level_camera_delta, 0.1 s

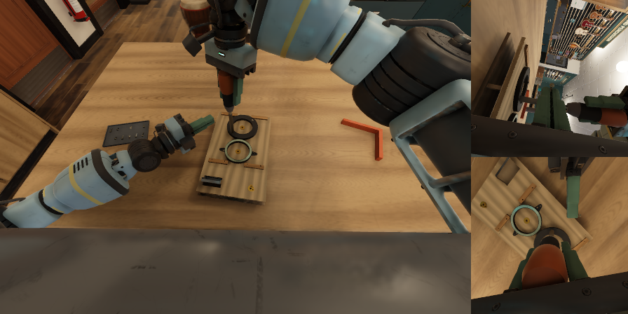R -14 290 359, -2 99 -12, -75 6 66, 37. L -80 380 360, 79 0 61, 0 -100 0, 2. Base. Camera 473, 0 86 51, 100 0 0

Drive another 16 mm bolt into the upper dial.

R501500500498500500513 L500500500500500500498 B500500500
